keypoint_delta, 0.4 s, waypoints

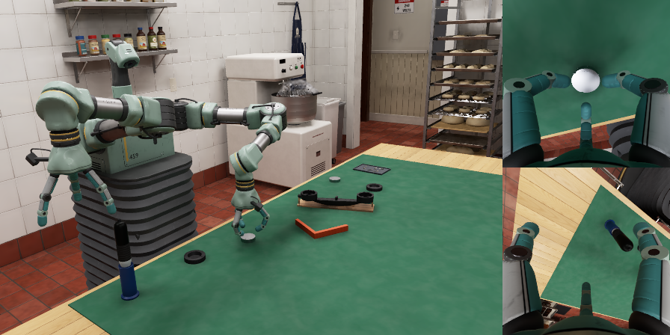R -411 370 937, 0 100 0, 64 0 77, 142, tips 0 -82 147, 71 41 147, -71 41 147. L -43 638 1341, 0 100 0, -54 0 -84, 52, tips 0 34 135, 29 -17 135, -29 -17 135. Base. Camera 671, -1 30 95, 100 5 0

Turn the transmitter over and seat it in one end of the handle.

R500500501 L500526499475500520525500484t500500500i500500500m500500500 B500500500
